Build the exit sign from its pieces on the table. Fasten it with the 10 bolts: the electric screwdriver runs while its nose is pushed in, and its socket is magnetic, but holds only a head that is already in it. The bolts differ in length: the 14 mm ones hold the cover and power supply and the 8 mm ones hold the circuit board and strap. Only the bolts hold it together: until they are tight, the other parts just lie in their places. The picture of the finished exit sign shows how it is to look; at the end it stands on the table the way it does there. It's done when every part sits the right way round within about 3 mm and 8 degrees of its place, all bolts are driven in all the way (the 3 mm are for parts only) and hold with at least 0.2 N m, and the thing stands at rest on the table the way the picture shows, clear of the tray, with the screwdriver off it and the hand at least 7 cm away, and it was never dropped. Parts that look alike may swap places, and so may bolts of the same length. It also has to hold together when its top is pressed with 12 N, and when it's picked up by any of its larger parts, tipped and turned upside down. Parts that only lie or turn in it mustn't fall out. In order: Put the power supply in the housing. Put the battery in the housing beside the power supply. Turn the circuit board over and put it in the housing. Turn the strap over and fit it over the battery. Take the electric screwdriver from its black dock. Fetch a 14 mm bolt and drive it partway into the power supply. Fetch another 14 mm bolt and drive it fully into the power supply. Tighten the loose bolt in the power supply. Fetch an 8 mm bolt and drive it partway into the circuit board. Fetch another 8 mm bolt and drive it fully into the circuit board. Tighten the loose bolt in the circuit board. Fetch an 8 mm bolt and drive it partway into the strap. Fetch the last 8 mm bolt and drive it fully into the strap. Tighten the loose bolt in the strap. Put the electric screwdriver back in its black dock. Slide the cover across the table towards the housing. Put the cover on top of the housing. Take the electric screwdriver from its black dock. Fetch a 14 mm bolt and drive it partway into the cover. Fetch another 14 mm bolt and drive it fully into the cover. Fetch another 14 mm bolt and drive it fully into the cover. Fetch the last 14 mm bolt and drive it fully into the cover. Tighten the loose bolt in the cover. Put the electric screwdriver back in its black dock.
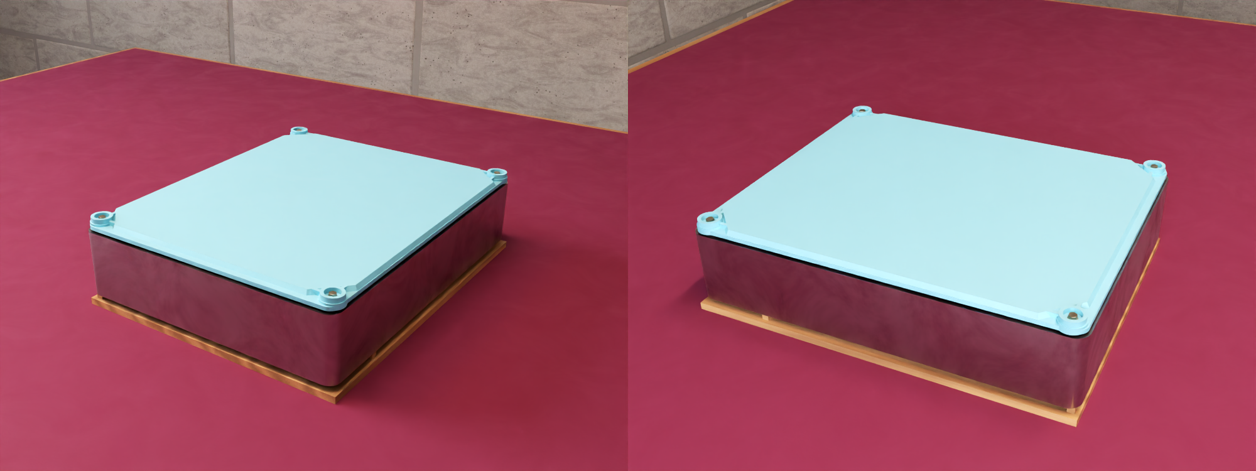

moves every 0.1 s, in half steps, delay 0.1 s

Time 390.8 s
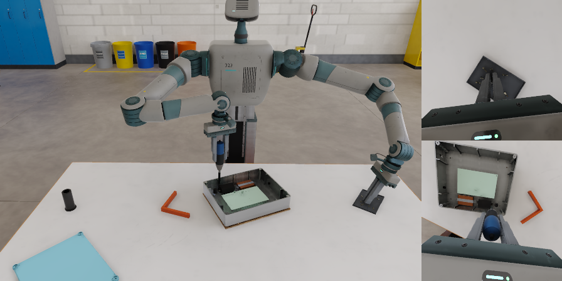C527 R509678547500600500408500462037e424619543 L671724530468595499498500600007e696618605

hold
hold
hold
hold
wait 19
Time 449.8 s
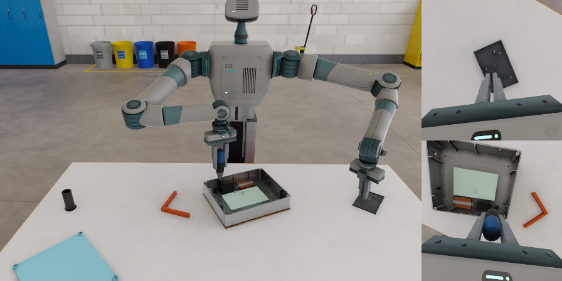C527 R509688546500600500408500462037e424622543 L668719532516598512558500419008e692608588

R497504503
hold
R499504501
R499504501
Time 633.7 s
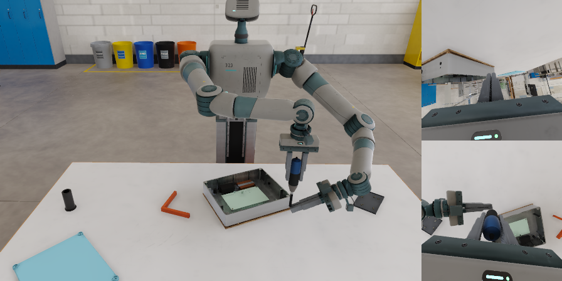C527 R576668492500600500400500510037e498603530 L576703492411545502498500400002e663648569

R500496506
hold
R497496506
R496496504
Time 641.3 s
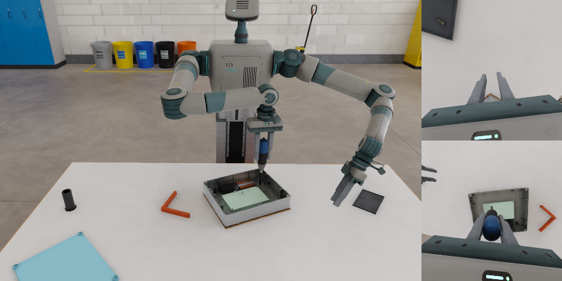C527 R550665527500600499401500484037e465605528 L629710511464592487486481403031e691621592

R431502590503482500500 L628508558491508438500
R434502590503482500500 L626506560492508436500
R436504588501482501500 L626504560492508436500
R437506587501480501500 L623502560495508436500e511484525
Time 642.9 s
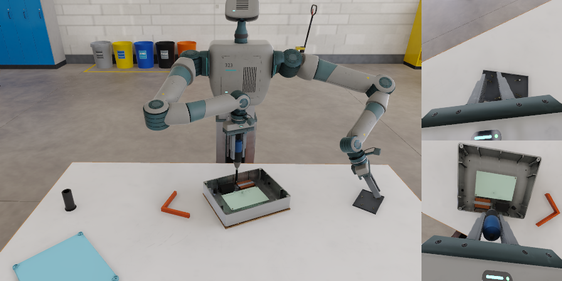C527 R529681556500600500408500462037e447619533 L686719536553582479462501408031e696617606

hold
hold
hold
hold
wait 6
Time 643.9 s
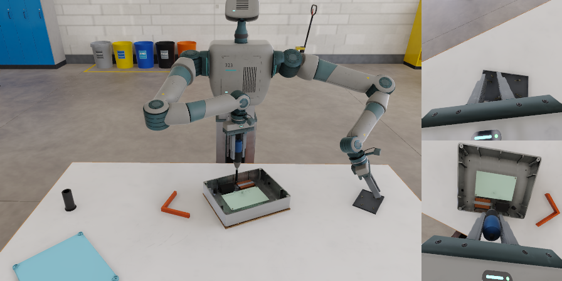C527 R529681556500600500408500462037e447619533 L686719536553582479462501408031e696617606

hold
hold
hold
hold
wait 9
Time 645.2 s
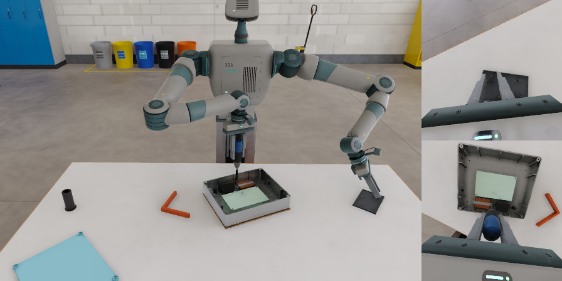C527 R529681556500600500408500462037e448619533 L686719536553582479462501408031e696617606

hold
hold
hold
hold
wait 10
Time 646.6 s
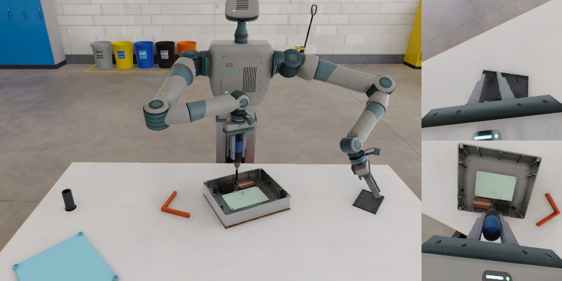C527 R529681556500600500408500462037e447619533 L686719536553582479462501408031e696617606

hold
hold
hold
hold
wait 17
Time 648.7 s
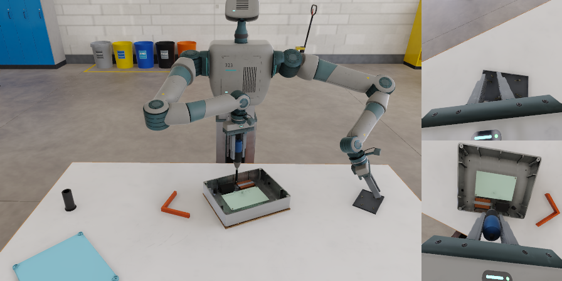C527 R529681556500600500408500462037e447619533 L686719536553582479462501408031e696617606

hold
hold
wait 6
R499498501
R499500501
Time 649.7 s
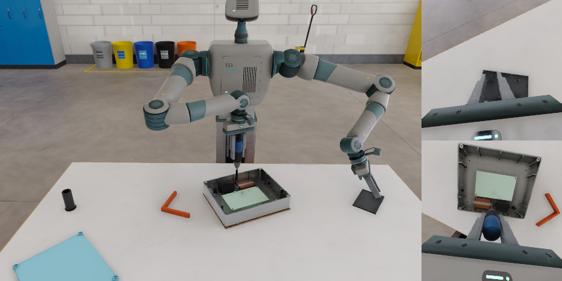C527 R529681556500600500408500462037e447619533 L686719536553582479462501408031e696617606

R499506499
R499510499
R500514497
R500514497
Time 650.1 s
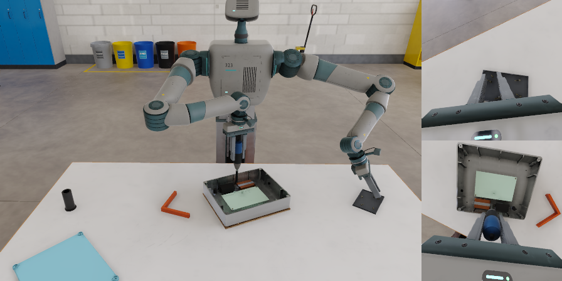C527 R529682555500600500408500462037e447620533 L686719536553582479462501408031e696617606

R500512497
R501510499
R500508500
R500508503
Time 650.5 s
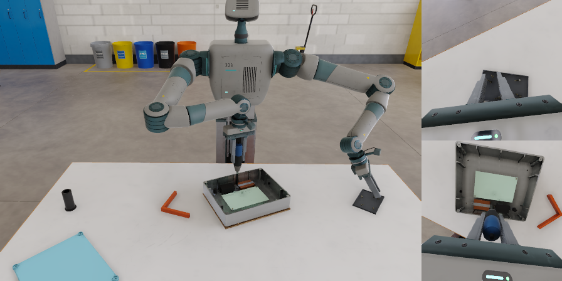C527 R529685555500600500407500462037e447621534 L686719536553582479462501408031e696617606

R500506503
R499504501
R499502501
hold
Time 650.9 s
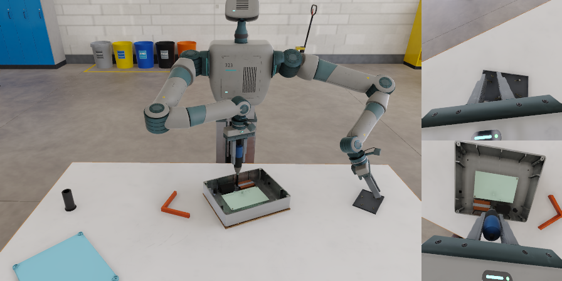C527 R530687554500600500408500462037e447623534 L686719536553582479462501408031e696617606

hold
R497498503
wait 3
R497496503
R499496504
hold
R500498503
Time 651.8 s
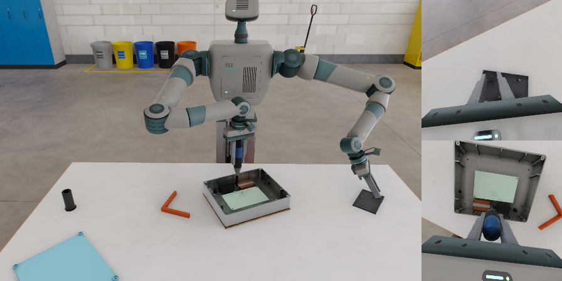C527 R529687555500600500407500462037e447623535 L686719536553582479462501408031e696617606

R501498501
hold
R500496500
R499496499
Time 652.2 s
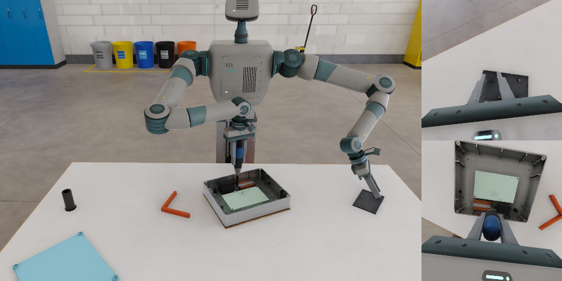C527 R530687555500600500408500462037e448623534 L686719536553582479462501408031e696617606

hold
R496496501
R494496503
hold
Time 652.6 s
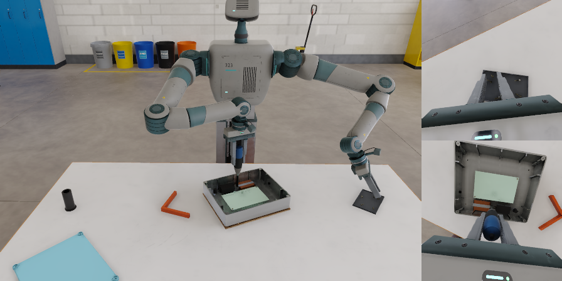C527 R530687554500600500408500462037e447623534 L686719536553582479462501408031e696617606

R496498504
R499498504
hold
R500496503
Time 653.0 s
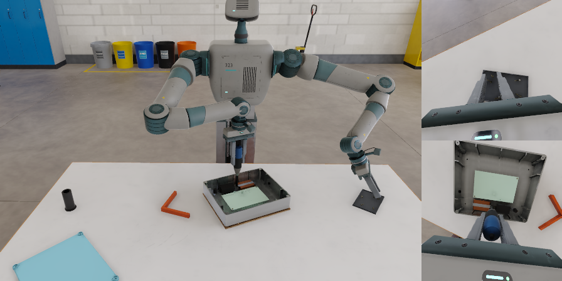C527 R529688555500600500408500462037e447623535 L686719536553582479462501408031e696617606

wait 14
R499498501
R499500501
hold
R497500503
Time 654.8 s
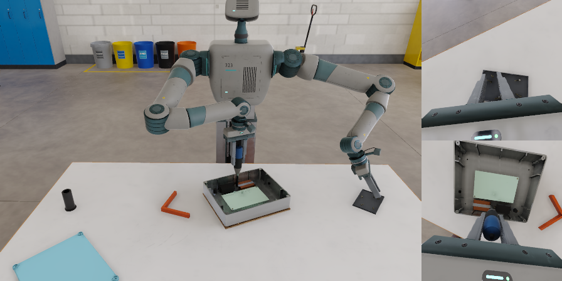C527 R529688555500600500408500462037e447624535 L686719536553582479462501408031e696617606

R499500501
R499502501
R499496501
hold
hold
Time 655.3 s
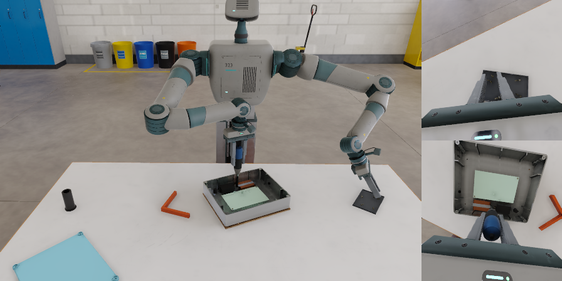C527 R529688555500600500408500462037e447624535 L686719536553582479462501408031e696617606

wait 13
R499498504
R497498506
R499498507
R500498506
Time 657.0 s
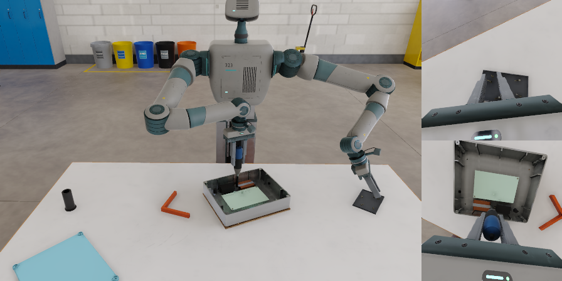C527 R529688555500600500408500462037e447624535 L686719536553582479462501408031e696617606

R501498504
R501498501
hold
R500498500
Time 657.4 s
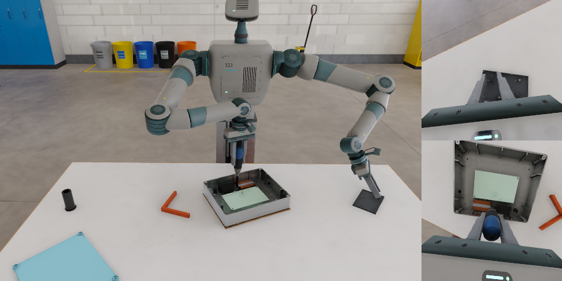C527 R530688555499600499408499462037e448624535 L686719536553582479462501408031e696617606

R499498499
hold
R497498500
R496498501
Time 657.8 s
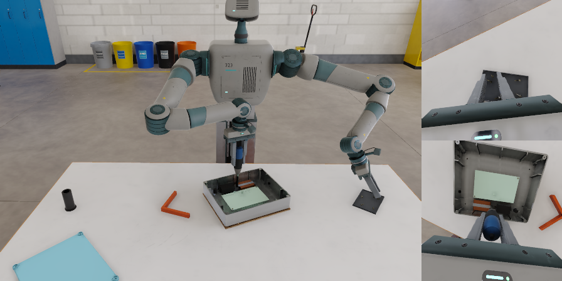C527 R530688555500600500408500462037e448624535 L686719536553582479462501408031e696617606

hold
R497498503
hold
R499498504
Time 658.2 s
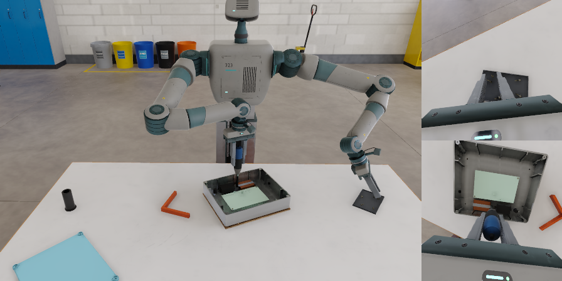C527 R530688555500600500408500462037e447624535 L686719536553582479462501408031e696617606

hold
hold
R499498501
hold
hold
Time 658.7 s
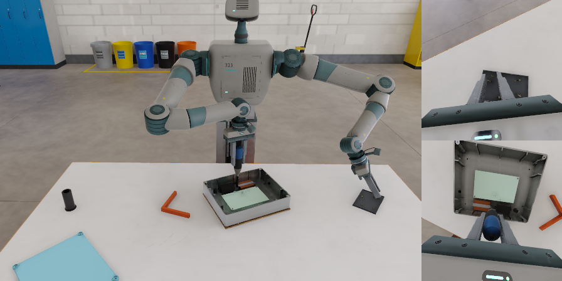C527 R530688555500600499408500462037e447624535 L686719536553582479462501408031e696617606

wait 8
R499500501
R499506501
R497510503
hold
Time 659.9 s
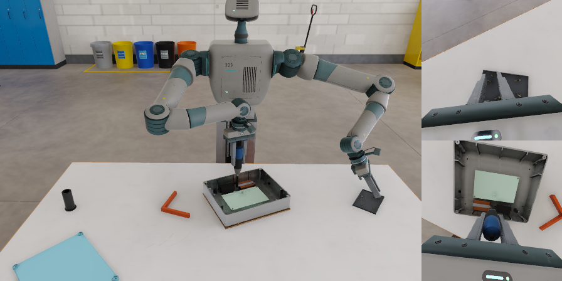C527 R530689555500600500408500462037e447624535 L686719536553582479462500408031e696617606

hold
hold
hold
hold
